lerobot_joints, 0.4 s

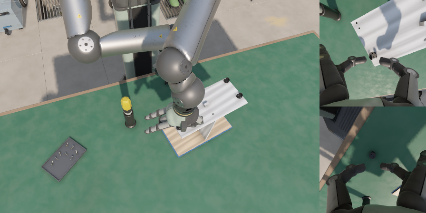R joints 52 11 -96 102 -83 -41 135, 301 13 808, 2 2 -100, 71 71 3, 30, tips 0 -25 129, 23 102 129, 0 23 131, -23 103 129. L joints 92 -21 -128 35 -72 35 40, 602 -62 971, -8 4 -100, 32 95 2, 27, tips 0 23 129, 23 -103 129, 0 -21 130, -23 -102 130. Torso joints 843. Base. Camera 863 -233 1634, -46 18 -87, 33 94 2
{"right_j1.pos": 51.9, "right_j2.pos": 11.0, "right_j3.pos": -96.0, "right_j4.pos": 102.4, "right_j5.pos": -83.5, "right_j6.pos": -41.0, "right_j7.pos": 135.4, "right_grip.pos": 24, "right_thumb_x.pos": 0.0, "right_thumb_y.pos": -24.7, "right_thumb_z.pos": 128.7, "right_index_x.pos": 23.0, "right_index_y.pos": 102.3, "right_index_z.pos": 129.4, "right_middle_x.pos": 0.0, "right_middle_y.pos": 23.2, "right_middle_z.pos": 130.5, "right_ring_x.pos": -23.0, "right_ring_y.pos": 102.6, "right_ring_z.pos": 128.9, "left_j1.pos": 91.8, "left_j2.pos": -20.9, "left_j3.pos": -128.4, "left_j4.pos": 34.6, "left_j5.pos": -71.9, "left_j6.pos": 35.1, "left_j7.pos": 40.3, "left_grip.pos": 21, "left_thumb_x.pos": 0.0, "left_thumb_y.pos": 23.5, "left_thumb_z.pos": 128.5, "left_index_x.pos": 23.0, "left_index_y.pos": -102.8, "left_index_z.pos": 129.1, "left_middle_x.pos": 0.0, "left_middle_y.pos": -21.2, "left_middle_z.pos": 130.2, "left_ring_x.pos": -23.0, "left_ring_y.pos": -101.8, "left_ring_z.pos": 129.6, "t1.pos": 842.8, "forward.pos": 0.0, "left.pos": 0.0, "turn_left.pos": 0.0}

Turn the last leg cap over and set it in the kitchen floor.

{"right_j1.pos": 51.8, "right_j2.pos": 11.0, "right_j3.pos": -96.0, "right_j4.pos": 102.3, "right_j5.pos": -83.4, "right_j6.pos": -41.1, "right_j7.pos": 135.4, "right_grip.pos": 24, "right_thumb_x.pos": 0.0, "right_thumb_y.pos": -24.8, "right_thumb_z.pos": 128.7, "right_index_x.pos": 23.0, "right_index_y.pos": 102.2, "right_index_z.pos": 129.4, "right_middle_x.pos": 0.0, "right_middle_y.pos": 23.6, "right_middle_z.pos": 129.9, "right_ring_x.pos": -23.0, "right_ring_y.pos": 103.1, "right_ring_z.pos": 128.9, "left_j1.pos": 93.0, "left_j2.pos": -20.4, "left_j3.pos": -128.4, "left_j4.pos": 36.1, "left_j5.pos": -71.7, "left_j6.pos": 35.7, "left_j7.pos": 41.0, "left_grip.pos": 21, "left_thumb_x.pos": 0.0, "left_thumb_y.pos": 24.1, "left_thumb_z.pos": 128.7, "left_index_x.pos": 23.0, "left_index_y.pos": -102.7, "left_index_z.pos": 129.2, "left_middle_x.pos": 0.0, "left_middle_y.pos": -20.8, "left_middle_z.pos": 130.1, "left_ring_x.pos": -23.0, "left_ring_y.pos": -102.0, "left_ring_z.pos": 129.5, "t1.pos": 843.1, "forward.pos": 0.0, "left.pos": 0.0, "turn_left.pos": 0.0}
